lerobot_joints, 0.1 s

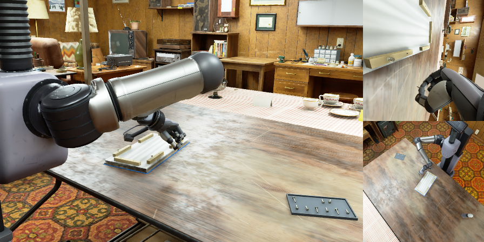R joints 108 30 59 120 43 83 -115, 497 -80 59, 23 -59 -78, 93 37 0, 0, tips 15 34 90, 16 45 91, 5 36 59, -8 34 53. Torso joints 654. Base. Camera -301 -706 438, 76 59 -27, 62 -79 1
{"j1.pos": 108.4, "j2.pos": 30.3, "j3.pos": 58.5, "j4.pos": 120.1, "j5.pos": 43.1, "j6.pos": 83.2, "j7.pos": -114.9, "grip.pos": 0, "thumb_x.pos": 15.1, "thumb_y.pos": 34.1, "thumb_z.pos": 89.8, "index_x.pos": 15.7, "index_y.pos": 44.9, "index_z.pos": 91.4, "middle_x.pos": 5.5, "middle_y.pos": 36.3, "middle_z.pos": 59.1, "ring_x.pos": -8.1, "ring_y.pos": 33.8, "ring_z.pos": 52.7, "t1.pos": 654.2, "forward.pos": 0.0, "left.pos": 0.0, "turn_left.pos": 0.0}

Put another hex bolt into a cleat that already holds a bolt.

{"j1.pos": 109.6, "j2.pos": 31.1, "j3.pos": 56.5, "j4.pos": 122.8, "j5.pos": 37.6, "j6.pos": 75.3, "j7.pos": -120.6, "grip.pos": 0, "thumb_x.pos": 15.5, "thumb_y.pos": 34.9, "thumb_z.pos": 89.8, "index_x.pos": 15.5, "index_y.pos": 44.6, "index_z.pos": 91.1, "middle_x.pos": 5.4, "middle_y.pos": 36.3, "middle_z.pos": 58.9, "ring_x.pos": -8.1, "ring_y.pos": 33.8, "ring_z.pos": 53.2, "t1.pos": 654.3, "forward.pos": 0.0, "left.pos": 0.2, "turn_left.pos": 0.0}
